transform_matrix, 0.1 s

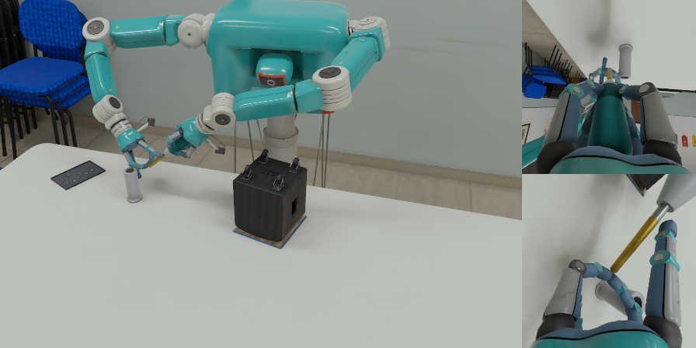R 355 -350 852, 30 64 -71, 91 -42 0, 0, tips 0 -5 111, 84 0 118, 0 6 111, -75 0 122. L 374 -243 946, -12 -73 -67, 71 41 -58, 26, tips 0 20 122, 20 0 122, 0 -20 122, -21 0 122. Base. Camera 1589 264 1693, -82 -17 -55, -20 98 -1
right matrix: 0.296 0.907 0.299 0.355 0.645 -0.421 0.638 -0.350 0.704 0.004 -0.710 0.852; gripper: 0.000; thumb: 0.000 -0.005 0.111; index: 0.084 0.000 0.118; middle: 0.000 0.006 0.111; ring: -0.075 0.000 0.122
left matrix: -0.696 0.708 -0.123 0.374 0.546 0.410 -0.730 -0.243 -0.467 -0.575 -0.672 0.946; gripper: 0.026; thumb: 0.000 0.020 0.122; index: 0.020 0.000 0.122; middle: 0.000 -0.020 0.122; ring: -0.021 0.000 0.122
base: 0.000 0.000 0.000

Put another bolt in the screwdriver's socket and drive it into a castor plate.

right matrix: 0.299 0.907 0.296 0.356 0.642 -0.421 0.641 -0.350 0.707 -0.001 -0.708 0.851; thumb: 0.000 0.003 0.104; index: 0.085 0.000 0.118; middle: 0.000 -0.006 0.101; ring: -0.076 0.000 0.122
left matrix: -0.570 0.812 -0.126 0.374 0.608 0.313 -0.730 -0.244 -0.553 -0.492 -0.672 0.946; gripper: 0.011; thumb: -0.001 -0.011 0.100; index: -0.021 0.006 0.087; middle: -0.002 0.017 0.093; ring: 0.020 0.006 0.088
